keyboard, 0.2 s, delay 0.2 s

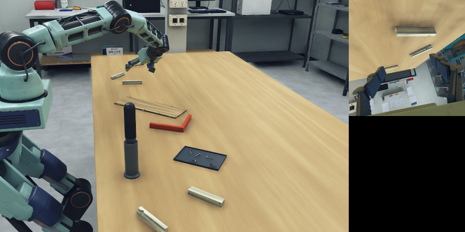R -179 489 1760, -45 58 68, -84 -1 -55, 114. Base. Camera 1330, 1 40 92, 100 -2 0

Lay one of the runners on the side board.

> w1
